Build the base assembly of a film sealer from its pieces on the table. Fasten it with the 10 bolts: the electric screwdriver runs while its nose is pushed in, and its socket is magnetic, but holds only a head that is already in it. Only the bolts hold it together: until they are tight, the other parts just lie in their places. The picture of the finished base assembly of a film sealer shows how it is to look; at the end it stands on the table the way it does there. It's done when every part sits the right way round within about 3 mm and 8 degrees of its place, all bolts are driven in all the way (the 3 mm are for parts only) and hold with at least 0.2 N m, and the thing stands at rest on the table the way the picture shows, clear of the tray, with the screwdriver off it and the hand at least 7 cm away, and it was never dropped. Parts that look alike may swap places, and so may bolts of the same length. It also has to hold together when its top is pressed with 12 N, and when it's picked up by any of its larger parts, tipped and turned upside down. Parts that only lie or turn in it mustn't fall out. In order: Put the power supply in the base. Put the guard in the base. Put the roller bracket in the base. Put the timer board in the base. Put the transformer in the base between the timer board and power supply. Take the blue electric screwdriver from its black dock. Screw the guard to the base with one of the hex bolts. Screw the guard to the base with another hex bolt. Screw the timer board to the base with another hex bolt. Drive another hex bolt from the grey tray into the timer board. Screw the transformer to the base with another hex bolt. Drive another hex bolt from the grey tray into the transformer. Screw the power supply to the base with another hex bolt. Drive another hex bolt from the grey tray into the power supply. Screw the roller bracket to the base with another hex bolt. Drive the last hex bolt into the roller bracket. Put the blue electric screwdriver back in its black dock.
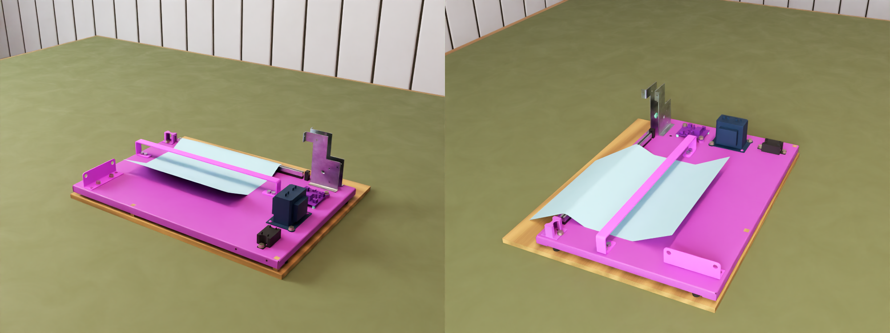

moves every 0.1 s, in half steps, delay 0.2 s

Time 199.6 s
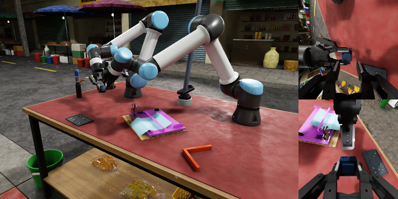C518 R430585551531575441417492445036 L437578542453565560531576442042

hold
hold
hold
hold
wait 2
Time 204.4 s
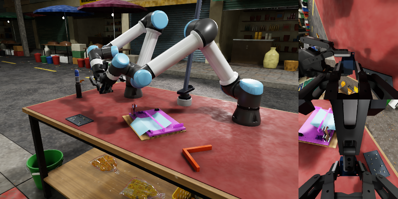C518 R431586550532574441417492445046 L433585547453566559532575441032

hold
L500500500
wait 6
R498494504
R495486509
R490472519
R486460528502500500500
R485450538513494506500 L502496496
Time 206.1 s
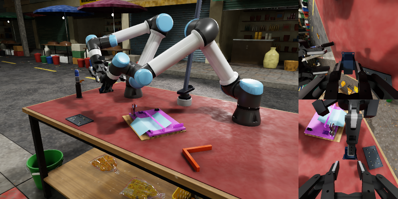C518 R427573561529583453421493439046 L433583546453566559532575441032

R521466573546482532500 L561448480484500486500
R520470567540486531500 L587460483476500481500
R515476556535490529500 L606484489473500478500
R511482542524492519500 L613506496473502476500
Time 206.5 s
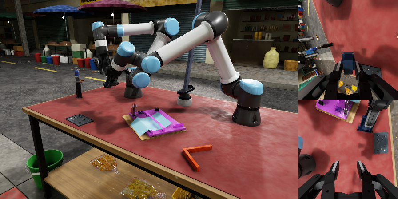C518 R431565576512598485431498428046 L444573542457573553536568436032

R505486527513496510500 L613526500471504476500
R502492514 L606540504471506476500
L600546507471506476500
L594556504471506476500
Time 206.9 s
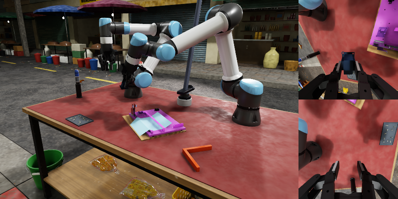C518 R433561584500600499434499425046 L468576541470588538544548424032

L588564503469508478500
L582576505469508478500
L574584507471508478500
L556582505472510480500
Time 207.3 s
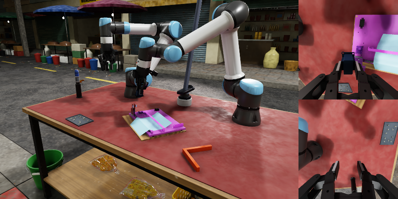C518 R433561585500600500434500425046 L489588542486597519545523414032

L538576503476510483500
L520558503485506490500
L508540503
L502518500
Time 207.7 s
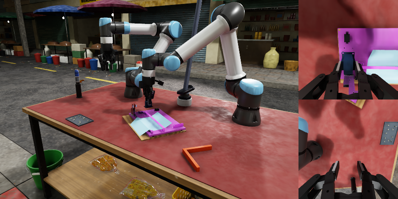C518 R433561585500600500434500425046 L500605542500600501541501409032

L502506500
hold
hold
hold
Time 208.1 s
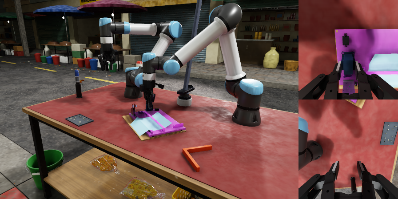C518 R433561585500600500434500425046 L500609543500600500541500409032

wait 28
L498502502
L496506501
L498508502
L500508500
L500510500
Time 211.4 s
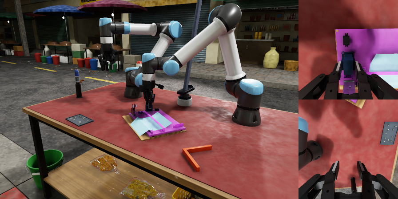C518 R433561585500600500434500425046 L500610543500600500541500409032

L500512500
L500510500500498500500
hold
L500504500
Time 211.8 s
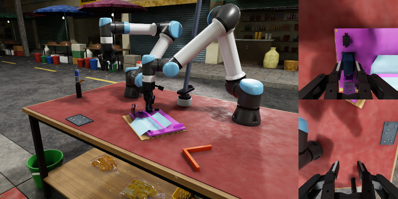C518 R433561585500600500434500425046 L500612543500600500541500409032

hold
L500502500
hold
hold
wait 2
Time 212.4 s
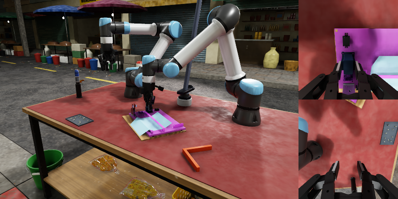C518 R433561585500600500434500425046 L500613543500600500541500409032

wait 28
L500502500500500500515
L500502500500500500508
hold
hold
hold
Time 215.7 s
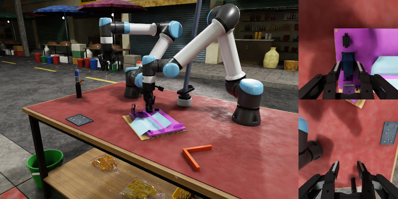C518 R433561585500600500434500425046 L500613543500600500541500409040

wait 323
R500498500
R496494501
R490488503502502500500
R477484505506508497500
R465486508515518492500
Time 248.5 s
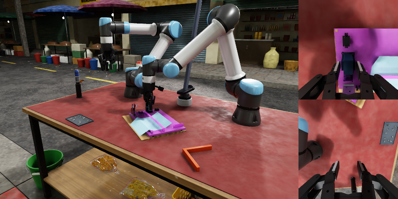C518 R433560585500600500434500425046 L500613543500600500541500409040

R452496512526532487500
R441506517534540486500
R437516518538540487500
R437522516540538487503
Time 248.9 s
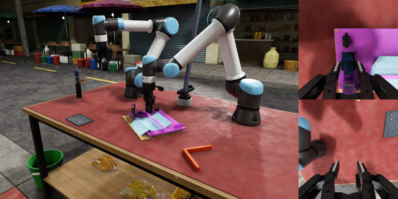C518 R425557587506599511425512435046 L500613543500600500541500409040

R437526516542536489500
R440526514541534493500
R442526515541532495500
R443526517543528495500
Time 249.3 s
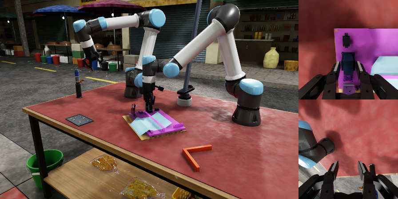C518 R411562590522591535412534467048 L500613543500600500541500409040

R443526517545526498500
R445526517544524500500
R445528519544520500500
R445528519544516500500
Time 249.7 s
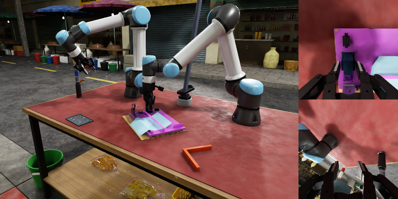C518 R399567594535576555409542500049 L500613543500600500541500409040

R447528519544512502500
R449528520544510504500
R449530520544508504500
R447530519542504505500
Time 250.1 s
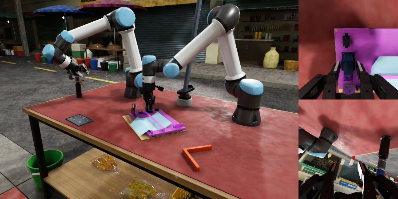C518 R387573598543555571410537525049 L500613543500600500541500409040

R447532521542500505500
R446530525540498505500
R446530525537496507500
R446530525535494507500
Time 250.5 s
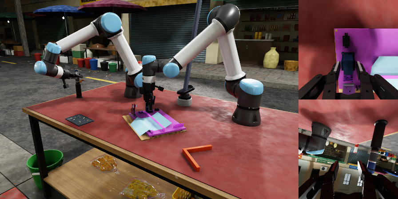C518 R375580603544533584411523539049 L500613543500600500541500409040

R450532530535490507500
R457530533531488506500
R471524535524490505500
R483516536516492502500
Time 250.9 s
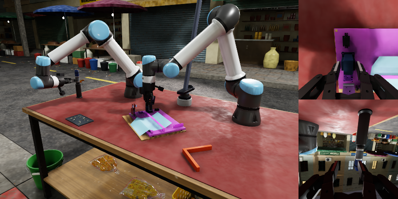C518 R363586609540511591408507539049 L500613543500600500541500409040

R492508529508496501500
R498504518
R499502510
hold
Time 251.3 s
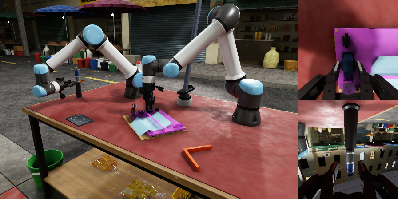C518 R359590616535500594406500535049 L500613543500600500541500409040

hold
hold
hold
hold
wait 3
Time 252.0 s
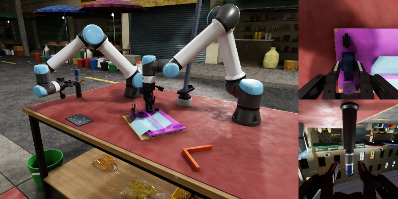C518 R359590617535500594406500535049 L500613543500600500541500409040

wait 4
R499500504
R499502510
R502502518
R507502525
R510500532
R510500534
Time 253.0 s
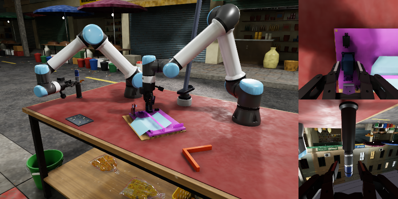C518 R359591619535500594406500535049 L500613543500600500541500409040

R508500533
R509500527
R509498523
R508500519
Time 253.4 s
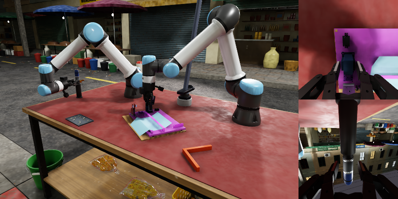C518 R361591626535500594406500535049 L500613543500600500541500409040

R504500513
R503500508
R501498504
hold
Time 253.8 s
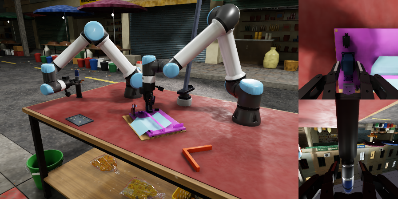C518 R362591631535500594406500535049 L500613543500600500541500409040

hold
R500500500500500500460
R500500500500500500460
R500500500500500500460
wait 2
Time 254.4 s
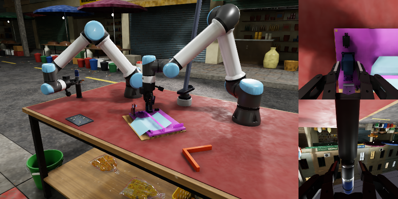C518 R363591631535500594406500535049 L500613543500600500541500409040

R500500500500498500470
hold
hold
R500500502500500500500
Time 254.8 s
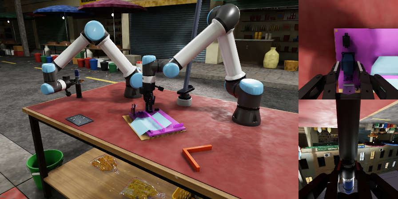C518 R363591631534500594406500534029 L500613543500600500541500409040

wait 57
L500498500
R500496502500502500500 L498490500
R500488502500506500500 L498480500
R500476502500512500500 L498466500
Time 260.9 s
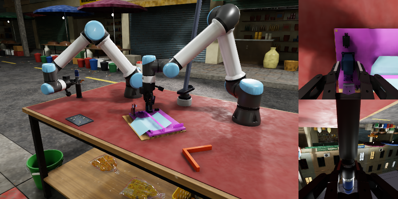C518 R363591631534501594406500534029 L500613543500600500541500409040

R500466500502520500500 L498456500
R500460500502526500500 L498446498500494500500
R500454500500530500500 L498444498500482500500
R499446504500534500500 L490442499500464500500
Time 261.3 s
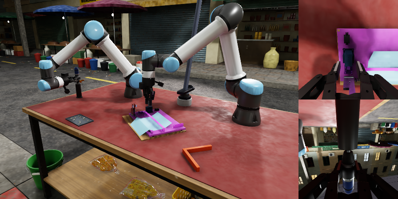C518 R363585631545501589411500545029 L499604543500600500542500409040

R499440504502536498500 L486446500500450498500
R498438500502536498500 L484450498500444498500
R501438496502536498500 L482450496500444500509
R507434491502532498500 L482452498500444500500
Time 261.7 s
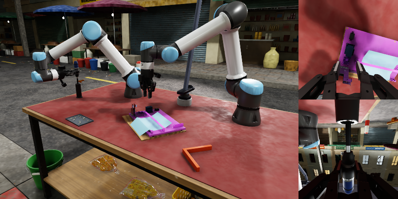C518 R363573632566501575425500566029 L497592542500600500567500426040

R516436484502526498500 L482452500502444500500
R534448470500520498500 L482452500502444500500
R552464458500514498500 L482452498500444500500
R566478442500508500500 L482452498500444498500
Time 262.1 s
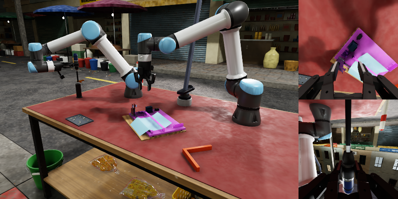C518 R365559629581501559441500581029 L493581542500600500592501461049

R577488431500506500500 L482452496500444498500
R582494428500506500500 L483454494500444500500
R584496428 L481456493500444500500
R582500428500504502500 L480454495500444500500
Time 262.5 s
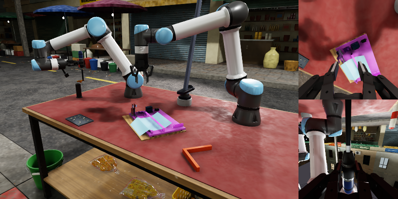C518 R380555616584500554446500584029 L489571541500600500600500503049

R580502426500506502500 L480454497500444500500
R576498427500506500500 L480452499500444500500
R576498427500506500500 L478454499502444500500
R578502427 L478454499502444500500
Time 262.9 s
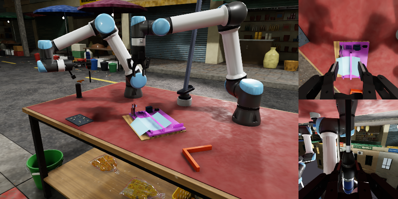C518 R398555600585500552448500585029 L485560541500600500589500545049

R580508428498504500500 L478456497500444498500
R580508428498506500500 L478456495500444498500
R578506429500506502500 L478458495500446500500
R576506429500506502500 L478456497500446500500
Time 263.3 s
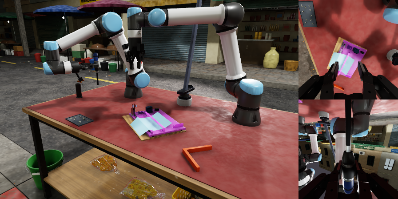C518 R415556584587500550450500587029 L480550540500600500562500579049

R576504427500506500500 L476456497500444500500
R578500429 L476458497502444500500
R579496432500504500500 L476458497502444500500
R579498432500506500500 L476456497500444500500
